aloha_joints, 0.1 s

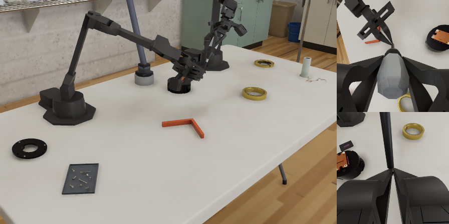R joints 44 21 92 51 44 101, 371 -12 130, -2 73 -68, 100 3 1, 2. L joints 43 7 82 25 66 -92, 362 86 254, 5 -57 -82, -77 50 -39, 33. Camera 1310 -1138 703, -63 63 -45, 70 71 2
[0.743, 0.126, 1.434, 0.439, 1.148, -1.597, 0.50, 0.776, 0.373, 1.597, 0.891, 0.760, 1.769, 0.03]

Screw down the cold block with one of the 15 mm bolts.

[0.744, 0.126, 1.434, 0.439, 1.148, -1.597, 0.44, 0.776, 0.369, 1.610, 0.895, 0.761, 1.767, 0.00]
